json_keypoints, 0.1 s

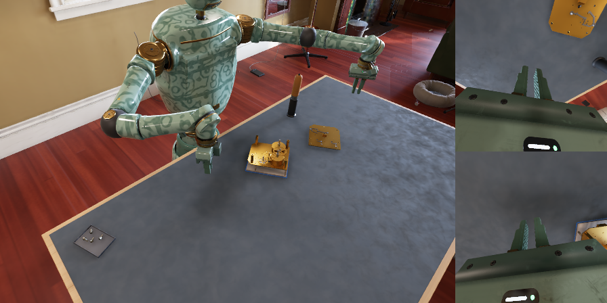R 474 -299 156, 0 0 -100, -61 79 0, 14. L 566 524 178, 0 -1 -100, -83 -55 1, 14. Base. Camera 1029 -713 866, -55 50 -68, 67 74 0
{"right": {"points": [473.9, -298.6, 276.1, 484.1, -312.0, 156.1, 463.3, -285.1, 156.1]}, "left": {"points": [566.1, 525.6, 298.2, 551.9, 514.9, 178.4, 580.0, 533.5, 178.1]}, "base": [0.0, 0.0, 0.000]}

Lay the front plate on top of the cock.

{"right": {"points": [468.5, -326.2, 271.6, 478.6, -340.2, 151.6, 457.8, -313.3, 151.5]}, "left": {"points": [566.3, 524.6, 298.5, 552.4, 514.5, 178.6, 580.5, 533.0, 178.5]}}
